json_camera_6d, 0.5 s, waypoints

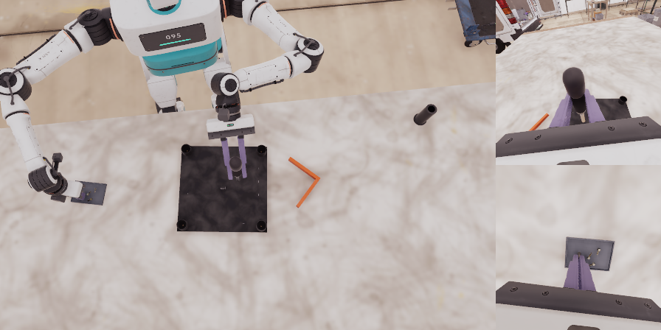R -592 108 1383, 1 26 96, 99 16 -5, 3. L -31 25 1137, 12 93 34, -99 13 -2, 29. Base. Camera 1375, -1 -26 -96
{"right": {"position": [-0.592, 0.108, 1.383], "rotation": [0.168, -0.951, 0.259, 0.986, 0.160, -0.049], "gripper": 0.003}, "left": {"position": [-0.031, 0.025, 1.137], "rotation": [0.066, 0.332, -0.941, -0.991, 0.134, -0.022], "gripper": 0.029}, "base": [0.000, 0.000, 0.000]}

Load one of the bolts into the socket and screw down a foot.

{"right": {"position": [-0.578, 0.097, 1.345], "rotation": [0.201, -0.951, 0.233, 0.979, 0.185, -0.088], "gripper": 0.000}, "left": {"position": [-0.031, 0.025, 1.136], "rotation": [0.065, 0.331, -0.941, -0.991, 0.134, -0.022], "gripper": 0.000}, "base": [0.000, 0.000, 0.000]}
